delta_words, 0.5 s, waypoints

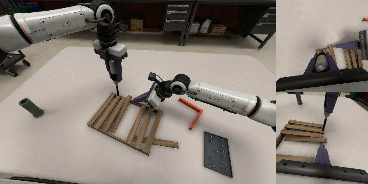R -9 469 365, -63 72 29, 41 -1 91, 0. L -106 351 413, 1 100 3, 87 1 -50, 36. Base. Head 6 48. Camera 510, 0 74 67, 100 0 0

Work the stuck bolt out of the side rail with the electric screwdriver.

R right 2 down 17 near 2 tipnear 1 tipright 1 L right 3 up 5 near 2 tipaway 2 tipleft 3 close 35 B500500500
